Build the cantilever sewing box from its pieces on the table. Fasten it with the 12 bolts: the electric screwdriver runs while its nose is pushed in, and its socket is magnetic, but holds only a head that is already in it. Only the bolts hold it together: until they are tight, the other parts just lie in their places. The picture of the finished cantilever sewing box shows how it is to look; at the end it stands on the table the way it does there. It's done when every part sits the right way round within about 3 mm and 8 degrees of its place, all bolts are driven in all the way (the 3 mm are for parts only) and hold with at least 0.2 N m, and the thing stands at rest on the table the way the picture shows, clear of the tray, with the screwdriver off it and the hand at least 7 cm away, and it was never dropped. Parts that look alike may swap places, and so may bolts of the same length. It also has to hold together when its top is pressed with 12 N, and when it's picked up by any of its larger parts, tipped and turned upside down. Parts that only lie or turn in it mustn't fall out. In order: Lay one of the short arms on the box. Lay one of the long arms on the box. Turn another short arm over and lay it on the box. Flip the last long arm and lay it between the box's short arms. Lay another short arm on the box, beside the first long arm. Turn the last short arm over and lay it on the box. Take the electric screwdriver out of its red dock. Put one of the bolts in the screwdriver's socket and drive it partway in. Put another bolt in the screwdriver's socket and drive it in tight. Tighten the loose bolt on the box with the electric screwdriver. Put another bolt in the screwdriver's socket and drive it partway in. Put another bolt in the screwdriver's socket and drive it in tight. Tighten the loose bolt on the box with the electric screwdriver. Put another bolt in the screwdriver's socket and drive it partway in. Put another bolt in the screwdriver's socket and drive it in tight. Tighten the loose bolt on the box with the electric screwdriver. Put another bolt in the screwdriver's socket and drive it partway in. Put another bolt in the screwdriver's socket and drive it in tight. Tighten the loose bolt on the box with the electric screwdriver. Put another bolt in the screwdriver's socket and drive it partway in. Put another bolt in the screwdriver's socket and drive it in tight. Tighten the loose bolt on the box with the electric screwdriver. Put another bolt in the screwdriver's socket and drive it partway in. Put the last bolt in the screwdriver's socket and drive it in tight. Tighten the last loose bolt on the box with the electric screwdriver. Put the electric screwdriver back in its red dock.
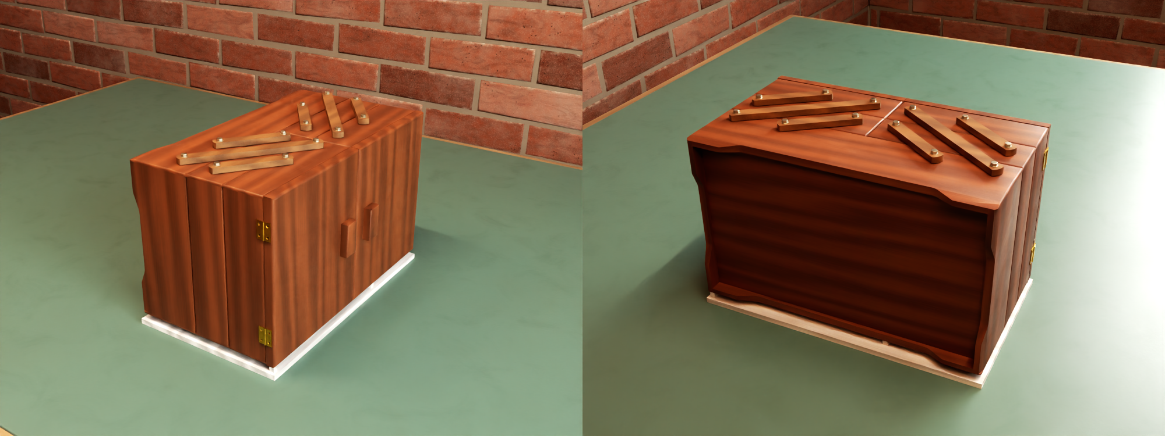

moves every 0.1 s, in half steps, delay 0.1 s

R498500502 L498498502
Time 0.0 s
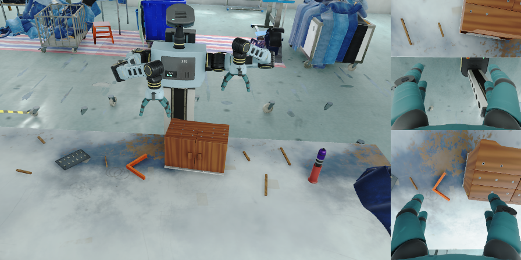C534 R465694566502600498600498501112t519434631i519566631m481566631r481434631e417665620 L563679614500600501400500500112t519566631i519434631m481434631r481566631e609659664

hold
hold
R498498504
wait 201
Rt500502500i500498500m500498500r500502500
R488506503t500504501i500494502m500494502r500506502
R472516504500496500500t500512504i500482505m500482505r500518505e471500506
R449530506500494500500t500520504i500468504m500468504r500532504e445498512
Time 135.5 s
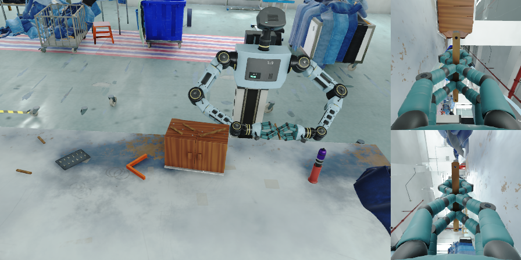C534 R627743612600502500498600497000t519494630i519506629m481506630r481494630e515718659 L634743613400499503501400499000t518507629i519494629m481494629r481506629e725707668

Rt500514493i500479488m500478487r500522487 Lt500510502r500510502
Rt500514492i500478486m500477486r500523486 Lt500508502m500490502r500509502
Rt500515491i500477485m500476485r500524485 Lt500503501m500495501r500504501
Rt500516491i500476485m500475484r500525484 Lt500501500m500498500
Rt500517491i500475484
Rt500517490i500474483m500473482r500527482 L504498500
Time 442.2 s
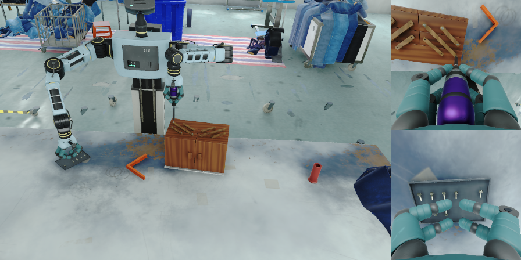C534 R354765564500600498432498427010t519487609i519513609m481512610r481487609e329670627 L485687588500600501400500499009t518513630i519487630m481494629r481506630e546642632

Li505541465m507523485r507473482
Li505541465m507523485r507473482
Li505541465m507523485r507473482
Li505541465m507523485r507473482
Li505541465m507523485r507473482
Li505541465m507523485r507473481
Li505541465m507523485r507473481
Li505541465m507523485r507473482
Li505541465m507523485r507473482
Li505541465m507523485r507473482
L500498504i505541465m507523485r507473481
L498500504i505541465m507523485r507473481
L498502504i505541465m507523485r507473481
L500504502i505541465m507523485r507473482
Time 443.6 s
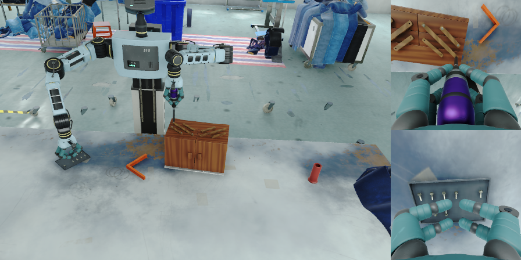C534 R354765564500600498432498427010t519487609i519513609m481512610r481487609e329670627 L485688588500600501400500499009t518513630i519487630m481494629r481506630e546642632

L500504502i505541465m507523485r507473482
L500506502i505541465m507523485r507473481
L500498502i505541465m507523485r507473481
Li505541465m507523485r507473482
Li505541465m507523485r507473482
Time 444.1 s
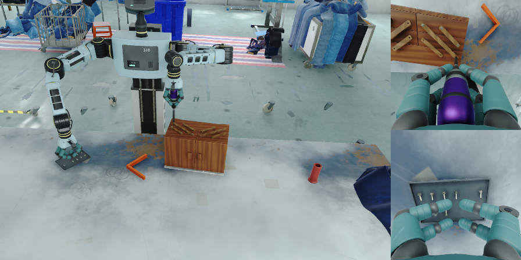C534 R354765564500600498432498427010t519487609i519513609m481512610r481487609e329670627 L485689587500600501400500499009t518513630i519487630m481494629r481506630e546643632

Li505541465m507523485r507473481
L500494504i505541465m507523485r507473481
Li505541465m507523485r507473481
Li505541465m507523485r507473481
Li505541465m507523485r507473481
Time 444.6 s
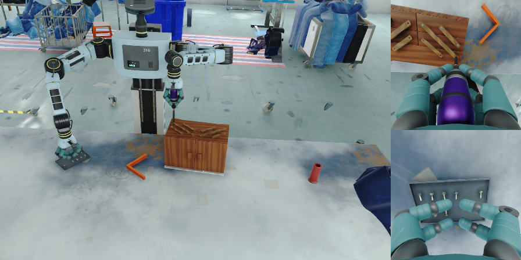C534 R354765564500600498432498427010t519487609i519513609m481512610r481487609e329670627 L485689587500600501400500499009t518513630i519487630m481494629r481506630e546642632

Li505541465m507523485r507473481
Li505541465m507523485r507473481
Li505541465m507523485r507473481
Li505541465m507523485r507473481
Li505541465m507523485r507473481
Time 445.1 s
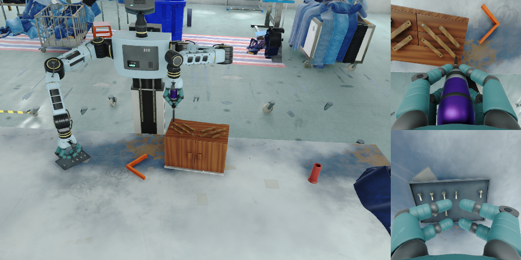C534 R354765564500600498432498427010t519487609i519513609m481512610r481487609e329670627 L485689587500600501400500499009t518513630i519487630m481494629r481506630e546642632

Li505541465m507523485r507473481
Li505541465m507523485r507473481
Li505541465m507523485r507473481
L500500502i505541465m507523485r507473481
L500502502i505541465m507523485r507473481
L500504502i505541465m507523485r507473481
L500504502i505541465m507523485r507473481
L500506502i505541465m507523485r507473481
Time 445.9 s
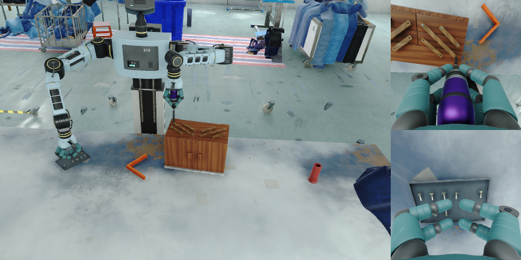C534 R354765564500600498432498427010t519487609i519513609m481512610r481487609e329670627 L485689587500600501400500499009t518513630i519487630m481494629r481506630e546643632

L500508502i505541465m507523485r507473482
L500510502i505541465m507523485r507473482
L502510502i505541465m507523485r507473481
Li505541465m507523485r507473481
L502508500i505541465m507523485r507473482
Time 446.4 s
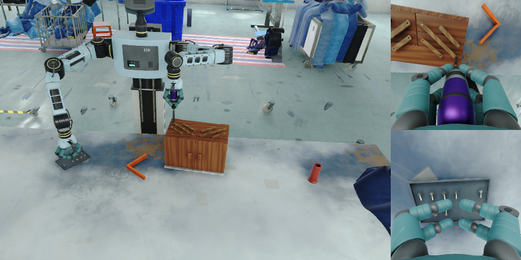C534 R354765564500600498432498427010t519487609i519513609m481512610r481487609e329670627 L485690588500600501400500499009t518513630i519487630m481494629r481506630e546643632

Li505541465m507523485r507473482
L502508500i505541465m507523485r507473481
L502508502i505541465m507523485r507473481
Li505541465m507523485r507473481
Li505541465m507523485r507473482
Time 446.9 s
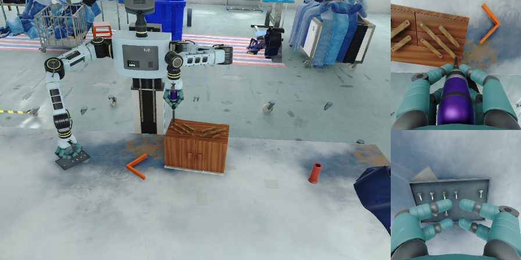C534 R354765564500600498432498427010t519487609i519513609m481512610r481487609e329670627 L485690587500600501400500499009t518513630i519487630m481494629r481506630e546643632

L502508502i505541465m507523485r507473482
Li505541465m507523485r507473481
Li505541465m507523485r507473481
Li505541465m507523485r507473481
Li505541465m507523485r507473481
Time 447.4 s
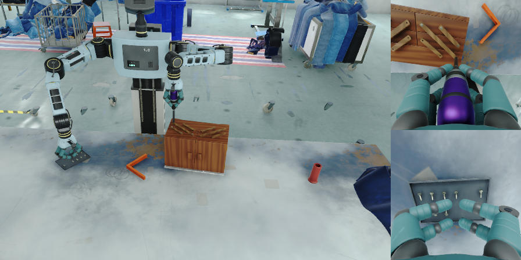C534 R354765564500600497432498427010t519487609i519513609m481512610r481487609e329670627 L485691587500600501400500499009t518513630i519487630m481494629r481506630e546643632

Li505541465m507523485r507473481
Li505541465m507523485r507473481
Li505541465m507523485r507473481
Li505541465m507523485r507473481
Li505541465m507523485r507473481
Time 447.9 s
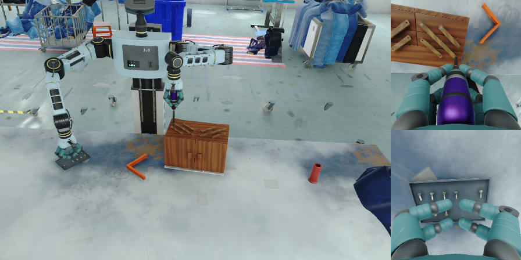C534 R354765564500600498432498427010t519487609i519513609m481512610r481487609e329670627 L485691587500600501400500499009t518513630i519487630m481494629r481506630e546643632

Li505541465m507523485r507473481
Li505541465m507523485r507473481
Li505541465m507523485r507473481
Li505541465m507523485r507473481
Li505541465m507523485r507473481
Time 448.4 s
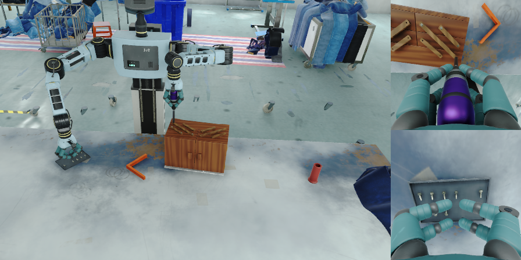C534 R354765564500600498432498427010t519487609i519513609m481512610r481487609e329670627 L485691587500600501400500499009t518513630i519487630m481494629r481506630e546643632

Li505541465m507523485r507473481
Li505541465m507523485r507473481
Li505541465m507523485r507473481
Li505541465m507523485r507473481
Li505541465m507523485r507473481
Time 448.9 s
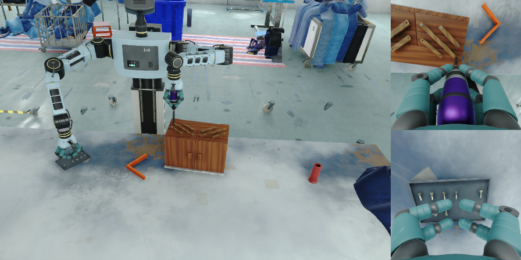C534 R354765564500600498432498427010t519487609i519513609m481512610r481487609e329670627 L485691587500600501400500499009t518513629i519487630m481494629r481506630e546643632

L500504502500502500500i505541465m507522485r507473481
Li505541465m507523485r507473481
Li505541465m507523485r507473481
Li505541465m507523485r507473481
Li505541465m507523485r507473481
Li505541465m507523485r507473481
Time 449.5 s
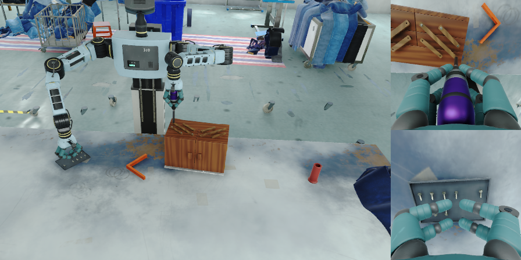C534 R354765564500600498432498427010t519487609i519513609m481512610r481487609e329670627 L485691587500600501400500500009t518513630i519487630m481494629r481506630e546643632

Li505541465m507523485r507473481
L502502502i505541465m507523485r507473481
L502494502i505541465m507523485r507473481
L502482504i505541465m507523485r507473481
L502472506i505541465m507523485r507473481
L501462508i505541465m507523485r507473481
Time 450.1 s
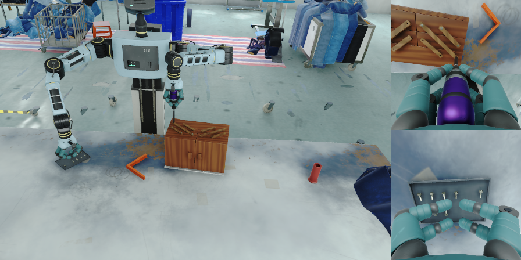C534 R354766564500600498432498427010t519487609i519513609m481512610r481487609e329670627 L485689587500600501400500500009t518513630i519487630m481494629r481506630e546643632

L501458512i505541465m507523485r507473481
L501464510i505541465m507523485r507473481
L500476506i505541465m507523485r507473481
Li505541465m507523485r507473481
Li505541465m507523485r507473481
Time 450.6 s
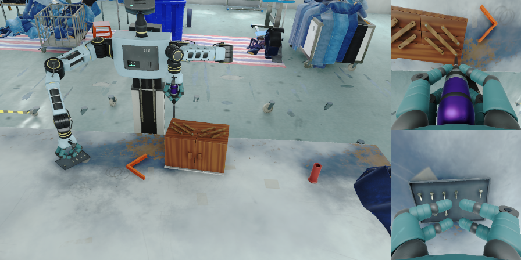C534 R354765564500600498432498427010t519487609i519513609m481512610r481487609e329670627 L485683589500600501400500500009t518513630i519487630m481494629r481506630e546641632

Li505541465m507523485r507473481
Li505541465m507523485r507473481
Li505541465m507523485r507473481
Li505541465m507523485r507473481
Li505541465m507523485r507473481
Li505541465m507523485r507473481
Li505541465m507523485r507473481
Li505541465m507523485r507473481
Li505541465m507523485r507473481
Li505541465m507523485r507473481
Li505541465m507523485r507473481
Li505541465m507523485r507473481
Li505541465m507523485r507473481
Li505541465m507523485r507473481
Li505541465m507523485r507473481
Li505541465m507523485r507473481
Li505541465m507523485r507473481
Li505541465m507523485r507473481
Li505541465m507523485r507473481
Li505541465m507523485r507473481
Li505541465m507523485r507473481
Li505541465m507523485r507473481
Li505541465m507523485r507473481
Li505541465m507523485r507473481
Li505541465m507523485r507473481
Li505541465m507523485r507473481
Li505541465m507523485r507473481
Li505541465m507523485r507473481
Li505541465m507523485r507473481
Li505541465m507523485r507473481
Li505541465m507523485r507473481
Li505541465m507523485r507473481
Li505541465m507523485r507473481
Li505541465m507523485r507473481
Li505541465m507523485r507473481
Li505541465m507523485r507473481
Li505541465m508523485r507473481
Li505541465m508523485r507473481
Li505541465m508523485r507473481
Li505541465m508523485r507473481
Li505541465m508523485r507473481
Li505541465m508523485r507473481
Li505541465m508523485r507473481
Li505541465m508523485r507473481
Li505541465m508523485r507473481
Li505541465m508523485r507473481
Li505541465m508523485r507473481
Li505541465m508523485r507473481
Li505541465m508523485r507473481
Li505541465m508523485r507473481
R500502502 Li505541465m508523485r507473481
R500506502 Li505541465m508523485r507473481
R500510502t500501500 Li505541465m508523485r507473481
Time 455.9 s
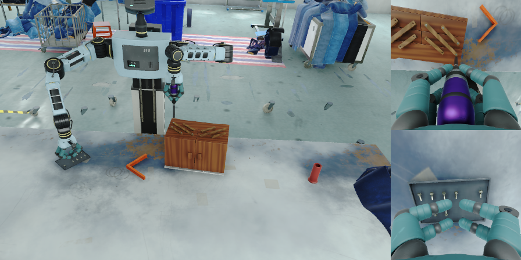C534 R354766564500600498432498427010t519487609i519513609m481512610r481487609e329670627 L485683589500600501400500500009t518513630i519487630m481494629r481506630e546641632

R500512502 Li505541465m508523485r507473481
R498514502500498500500 Li505541465m508523485r507473481
R498514502 Li505541465m508523485r507473481
R500514504i500499500r500501500 Li505541465m508523485r507473481
R500512504 Li505541465m508523485r507473481
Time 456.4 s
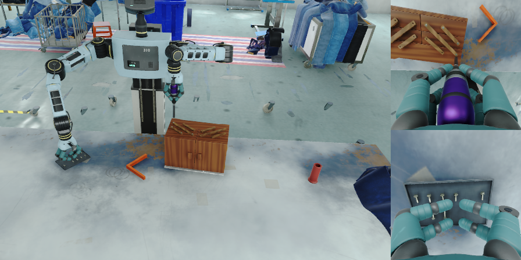C534 R354769564500600498433498426009t519488609i519513609m481512610r481487609e330672627 L485683589500600501400500500009t518513630i519487630m481494629r481506630e546641632

R500510502 Li505541465m508523485r507473481
R500508502 Li505541464m508523485r507473481
R500506502 Li505541464m508523485r507473481
R500506502 Li505541465m508523485r507473481
R500504502 Li505541465m508523485r507473481
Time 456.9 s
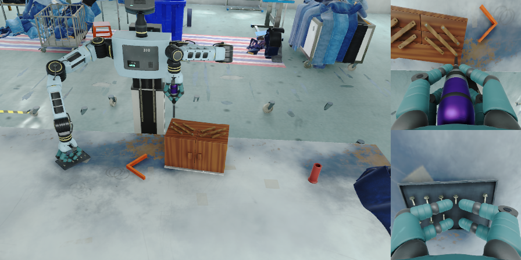C534 R354771564500600498433498426008t519488609i519512609m481512610r481488609e331673626 L485683589500600501400500500009t518513630i519487630m481494629r481506630e546641632

R500506502 Li505541465m508523485r507473481
R500506502 Li505541464m508523485r507473481
R500506504 Li505541464m508523485r507473481
R500498502 Li505541465m508523485r507473481
Rm500500501r500499501 Li505541465m508523485r507473481
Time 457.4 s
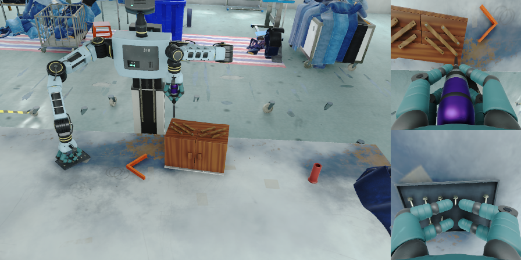C534 R354772564500600498433498426008t519488609i519512609m481512608r481489608e332674626 L486683589500600501400500500009t518513630i519487630m481494629r481506630e546641632

Li505541465m508523485r507473481
Rr500499501 Li505541464m508523485r507473481
Rm500501501 Li505541464m508523485r507473481
Rr500499501 Li505541464m508523485r507473481
Li505541465m508523485r507473481
R500502504 Li505541465m508523485r507473481
R500508504m500501501 Li505541464m508523485r507473481
R500514504t500505500i500495500m500495500r500505500 Li505541464m508523485r507473481
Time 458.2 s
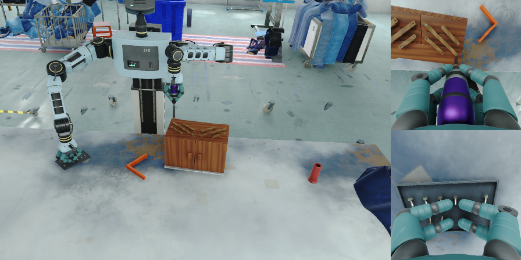C534 R354772564500600498433498426008t519488609i519512609m481512609r481488609e331674626 L486683589500600501400500500009t518513630i519487630m481494629r481506630e546641632

Li505541464m508523485r507473481
Rt500505500i500495500 Li505541465m508523485r507473481
R500510502t500504501i500496501m500497502r500503502 Li505541465m508523485r507473481
Rt500500501i500500501m500501501r500499501 Li505541464m508523485r507473481
Rt500501499i500498499m500498500r500502500 Li505541464m508523485r507473481
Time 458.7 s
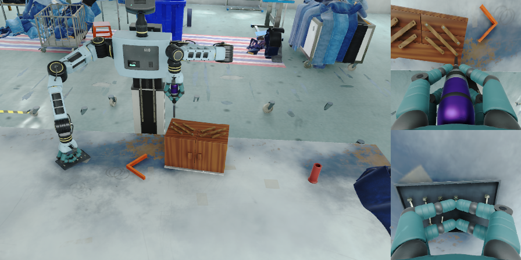C534 R354772564500600498433498426000t519494609i519506609m481506607r481493607e332674626 L486683589500600501400500500009t518513630i519487630m481494629r481506630e546641632

Ri500497498m500497499r500503499 Li505541464m508523485r507473481
Rt500501499 Li505541465m508523485r507473481
R500506502i500498499 Li505541465m508523485r507473481
Rm500498500r500502500 Li505541464m508523485r507473481
R502504502 Li505541464m508523485r507473481
R502502502 Li505541464m508523485r507473481
Li505541465m508523485r507473481
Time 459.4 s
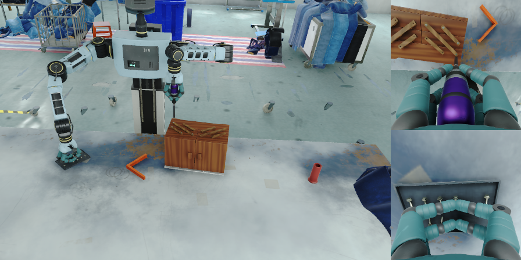C534 R354772564500600498432498426000t519495607i519505607m481506607r481494607e332674626 L486683589500600501400500500009t518513630i519487630m481494629r481506630e546641632

R500500502 Li505541465m508523485r507473481
Li505541464m508523485r507473481
R500498502 Li505541464m508523485r507473481
Rt500502500i500498499m500497499r500503499 Li505541464m508523485r507473481
R502498502t500502499i500497498m500496498r500504498 Li505541465m508523485r507473481
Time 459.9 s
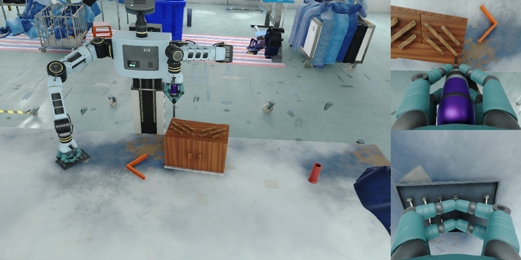C534 R354772564500600498433498426000t519495608i519505608m481506607r481494607e332674626 L486683589500600501400500500009t518513630i519487630m481494629r481506630e546641632

Ri500496498m500495498r500505498 Li505541465m508523485r507473481
R502496504t500503498 Li505541464m508523485r507473481
Li505541464m508523485r507473481
R500492502m500495497r500505497 Li505541464m508523485r507473481
R500490502 Li505541465m508523485r507473481
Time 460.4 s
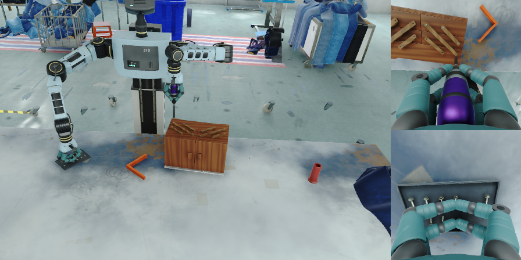C534 R354772564500600498433498426000t519495608i519505608m481506608r481494608e331674626 L485683589500600501400500500009t518513630i519487630m481494629r481506630e546641632

R500486502 Li505541465m508523485r507473481
R500482504 Li505541464m508523485r507473481
R500478504i500496497 Li505541464m508523485r507473481
R500478504 Li505541464m508523485r507473481
Li505541465m508523485r507473481
